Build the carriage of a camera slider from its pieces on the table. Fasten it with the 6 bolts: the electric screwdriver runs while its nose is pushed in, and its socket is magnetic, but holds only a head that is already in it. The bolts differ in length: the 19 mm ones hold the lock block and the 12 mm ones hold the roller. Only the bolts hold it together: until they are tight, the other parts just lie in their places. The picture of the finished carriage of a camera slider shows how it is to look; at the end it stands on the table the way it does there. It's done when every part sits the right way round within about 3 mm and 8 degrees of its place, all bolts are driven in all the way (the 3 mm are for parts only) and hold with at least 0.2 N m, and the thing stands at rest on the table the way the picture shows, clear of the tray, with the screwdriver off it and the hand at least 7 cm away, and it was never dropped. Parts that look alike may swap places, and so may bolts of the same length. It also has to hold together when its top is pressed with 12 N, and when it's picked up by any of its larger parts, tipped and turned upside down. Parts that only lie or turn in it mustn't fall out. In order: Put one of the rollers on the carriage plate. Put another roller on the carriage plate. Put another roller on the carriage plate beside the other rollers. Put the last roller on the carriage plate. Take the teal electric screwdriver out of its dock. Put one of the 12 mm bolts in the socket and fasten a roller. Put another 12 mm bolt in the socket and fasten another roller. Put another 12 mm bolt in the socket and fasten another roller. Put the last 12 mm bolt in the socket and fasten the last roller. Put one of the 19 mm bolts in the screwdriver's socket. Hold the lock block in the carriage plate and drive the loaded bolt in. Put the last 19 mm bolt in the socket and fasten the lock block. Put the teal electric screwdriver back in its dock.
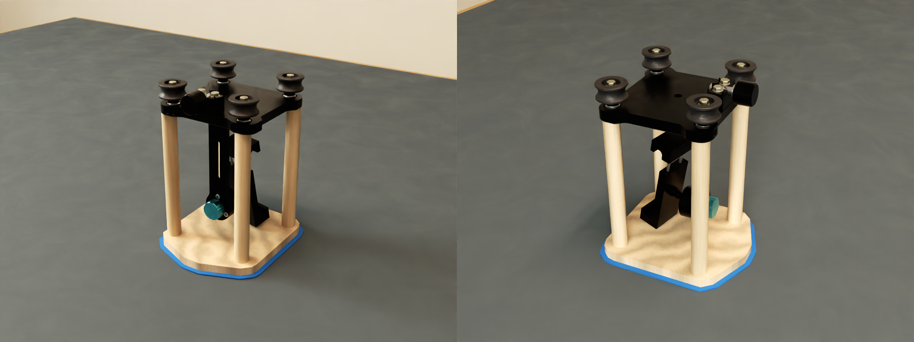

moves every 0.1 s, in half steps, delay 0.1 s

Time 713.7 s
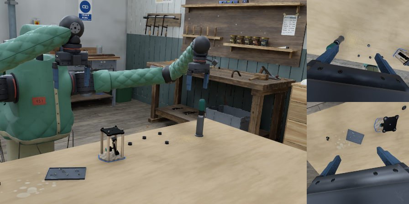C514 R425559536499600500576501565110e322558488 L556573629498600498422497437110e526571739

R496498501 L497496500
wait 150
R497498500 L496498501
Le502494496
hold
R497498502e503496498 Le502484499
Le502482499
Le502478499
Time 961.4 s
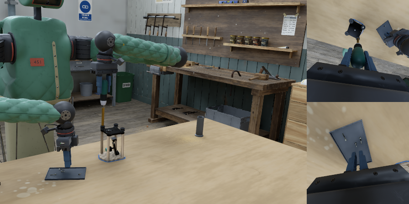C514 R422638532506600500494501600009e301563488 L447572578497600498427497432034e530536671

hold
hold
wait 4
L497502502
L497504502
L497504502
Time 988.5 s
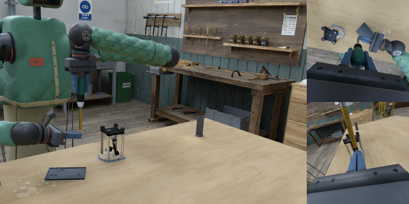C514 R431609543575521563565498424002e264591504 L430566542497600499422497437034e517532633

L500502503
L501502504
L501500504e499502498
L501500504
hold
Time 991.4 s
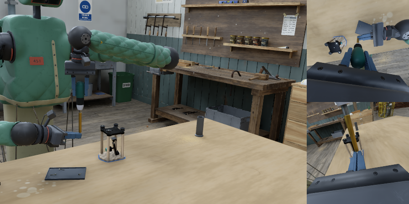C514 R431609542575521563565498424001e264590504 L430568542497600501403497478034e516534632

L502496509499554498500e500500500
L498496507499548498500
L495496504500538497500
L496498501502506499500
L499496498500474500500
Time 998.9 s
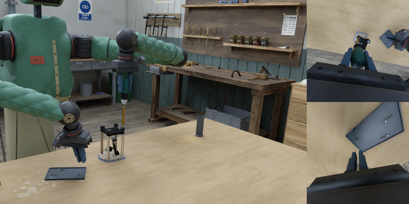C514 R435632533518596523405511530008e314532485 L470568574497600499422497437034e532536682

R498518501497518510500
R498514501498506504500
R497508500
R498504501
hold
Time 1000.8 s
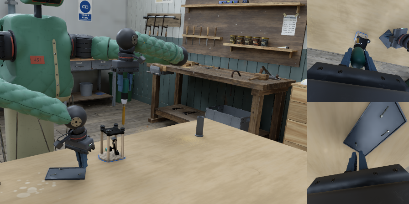C514 R436638532510598517413501549008e320532485 L470568574497600499422497437034e532535682

L494500499
L494502499
L496502498
L497500500
L496500501
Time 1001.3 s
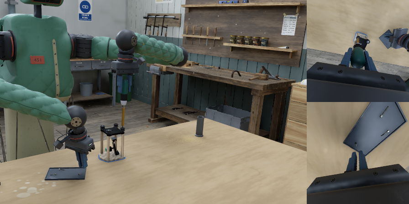C514 R436638532510598517413500549008e320532485 L470570574497600499422497437034e532536682

L496500501
L497500500
L498500501
L498500501
L497500500
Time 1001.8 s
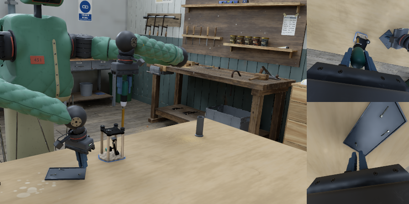C514 R436638532510598517413501549008e320532485 L470571573497600499422497437034e532536682

L496500501
hold
L498498501
L498500501
L498496501
hold
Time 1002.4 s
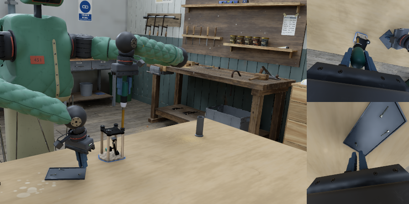C514 R436638532510598517413501549008e320532485 L470572573497600499422497437034e532537682

hold
hold
hold
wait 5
L496496501
L496498501
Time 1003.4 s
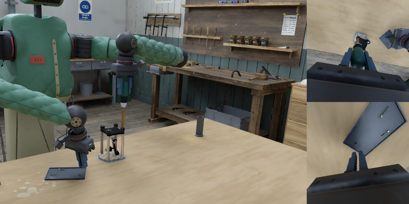C514 R436638532510598517413500549008e320532485 L470572573497600499422497437034e532537682

hold
L498496501
hold
hold
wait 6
L497496502500488500500
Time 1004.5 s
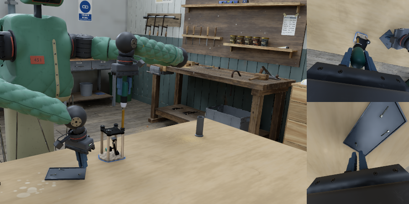C514 R436638532510598517413501549008e320532485 L470572574497600499422497437034e532537682

L495496504500472500500
L494496502500466500500
L493496500500464500500
L493498498500462500500
L498498497501462502500
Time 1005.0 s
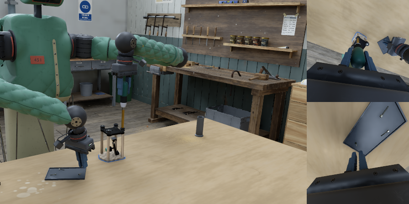C514 R436638532510598517413500549008e320532485 L469572574498600498439497421034e532537682

L500498497500464503500
L501498502498466501500
L499498506497476500500
L498498507
L494498505
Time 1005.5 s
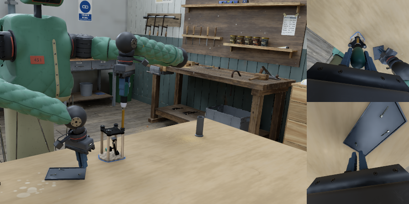C514 R436638532510598517413500549008e320532486 L470572573498600498466497406034e532537682

L491498502
L493498498
L496498495
L500498497
L502498499
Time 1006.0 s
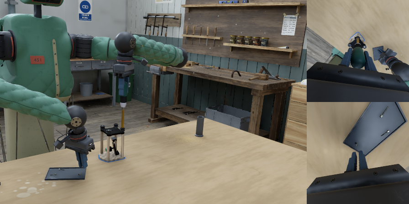C514 R436638532510598517413500549008e320532486 L470572573499600498467498406034e532537681

L500498503498512501500
L498498504498528501500e500502500
L497498502500534500500
L494498502500536500500
L494498499500536500500
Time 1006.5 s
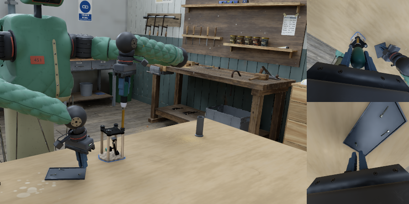C514 R436638532510598517413501549008e320532485 L470572573498600498452497412034e532537682

L496498498500536500500
L497498500500538500500
L498498501498536501500
L498498501498524501500
hold
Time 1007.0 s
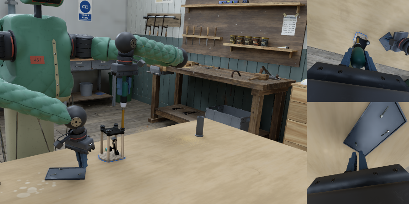C514 R436638532510598517413501549008e320532485 L470572573498600499427497432034e532538682

L497498500500502500500
hold
hold
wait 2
L498500501
L498504501
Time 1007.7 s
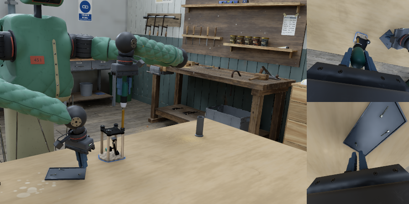C514 R436638532510598517413501549008e320532485 L470572573497600499422497437034e532538681

L498506501
L496508501
L496508501
hold
hold
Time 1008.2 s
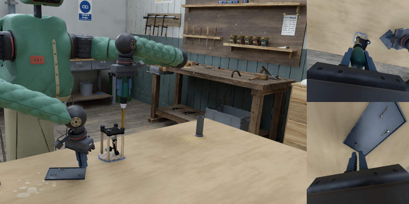C514 R436638532510598517413501549008e320532486 L469573574498600499422497437034e532538681

L497504500
hold
hold
hold
L497506500
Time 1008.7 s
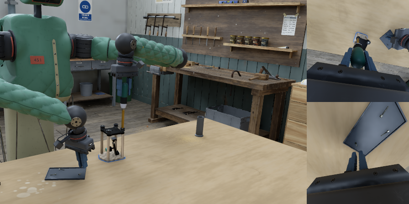C514 R436638532510598517413501549008e320532486 L470573573498600499422497437034e532538681

hold
hold
hold
hold
hold
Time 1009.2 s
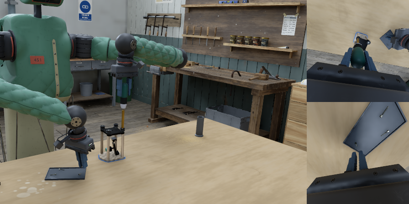C514 R436638532510598517413501549008e320532486 L470573573498600499422498437034e532539681

L497504502
hold
hold
L497504500
L497506500
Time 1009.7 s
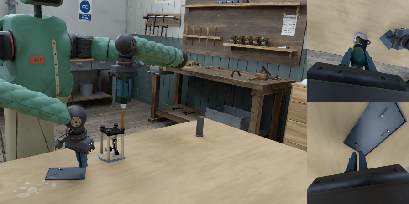C514 R436638532510598517413501549008e320532486 L470573574498600499422497437034e532539681

hold
hold
hold
hold
hold
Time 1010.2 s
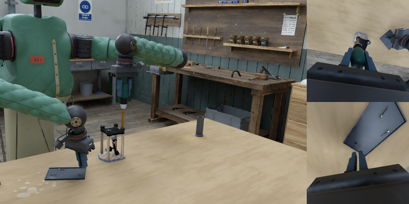C514 R436638532510598517413501549008e320532486 L470574573498600499422497437034e532539681

hold
hold
L497504502
hold
hold
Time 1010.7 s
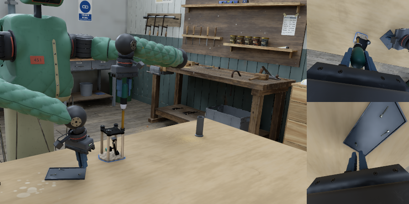C514 R436638532510598517413501549008e320532486 L470574574498600499422497437034e532539682

L497504500
hold
hold
L497506500
hold
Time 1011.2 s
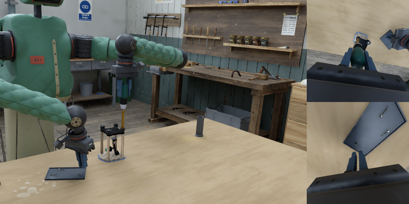C514 R436638532510598517413501549008e320532486 L470574573498600499422497437034e532539681

hold
L497504502
hold
hold
L497506500
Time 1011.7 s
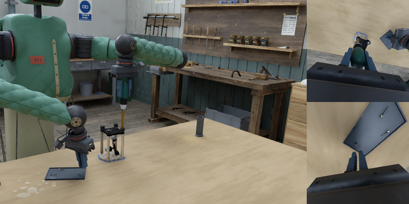C514 R436638532510598517413501549008e320532486 L470574574498600499422497437034e532539682

hold
hold
hold
hold
hold
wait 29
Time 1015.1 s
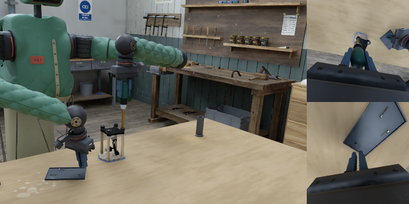C514 R436638532510598517413501549008e320532486 L470574573498600499422497437034e532539681

hold
hold
hold
hold
hold
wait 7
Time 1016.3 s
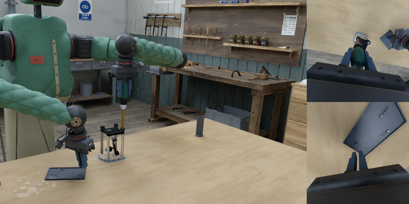C514 R436638532510598517413501549008e320532486 L470574573498600499422497437034e532539681

hold
hold
hold
hold
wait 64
R497498500500500500504
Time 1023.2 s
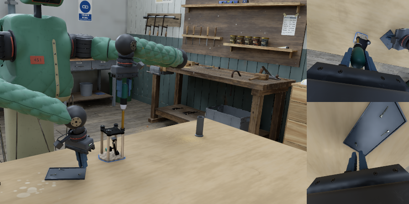C514 R436638532510598517413501549008e320532486 L470574573498600499422497437034e532539681

R497502500498498501500 L497504502
R496508498496494501500 L497502502498498501500
R493512498496490501500 L498498501500496500500e500500497
R490514497495488504500 L498496501500496500500
R489514495494488502500 L497492502500496500500
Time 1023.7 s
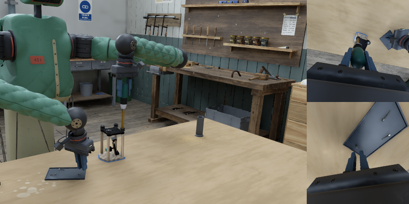C514 R436640532509598516411501545012e321532486 L470574574497600499423497436034e532538682

R492512496494490502500 L498490504
R493510498496492501500 L498488504
R494504499497494502500 L497484502
L497484502
hold
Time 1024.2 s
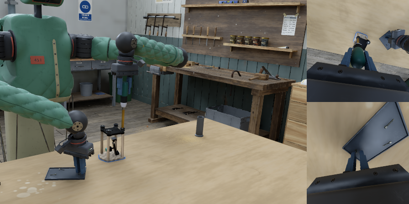C514 R434643531505599512407500537012e323533486 L470572574497600499424497435034e532537682

hold
R498500501
hold
hold
hold
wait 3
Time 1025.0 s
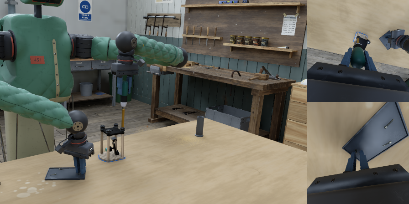C514 R434643531505599512407500537012e323533486 L470571574497600499424497435034e532537682

hold
R498500501
R498502501
R497502500
R498496501
R497496500
hold
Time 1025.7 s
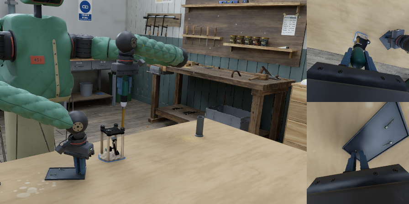C514 R434644531505599512407500537012e324533486 L470571574497600499424497435034e532537682

hold
hold
hold
R498498501499500498488
hold
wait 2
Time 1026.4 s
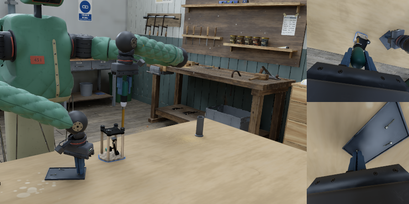C514 R434644531505599511407501537002e323533486 L470571574497600499424497435034e532537682

hold
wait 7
R497498502
hold
R494498502
R494498502500500500514
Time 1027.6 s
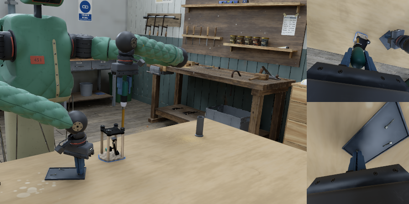C514 R434644531506599511407501537002e323533486 L470571574497600499424497435034e532537682

R496498501500500500506
hold
hold
hold
hold
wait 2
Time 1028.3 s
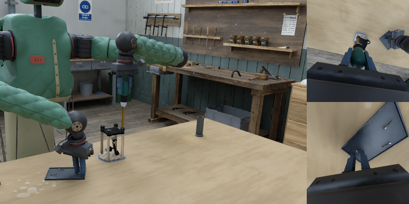C514 R433644531505599511407501537015e323533486 L470571574497600499424497435034e532537682

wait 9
R498500501
R497502502
R497502502
R498500501
R498498501
hold
hold
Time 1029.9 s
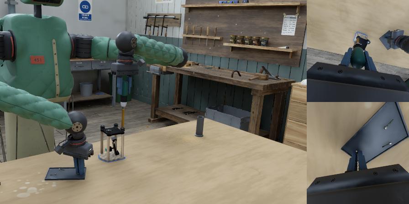C514 R433644531505599511407501537006e323533486 L470571574497600499424497435034e532537682

hold
hold
hold
R498498501500500500494
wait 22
R498494501
R497490502
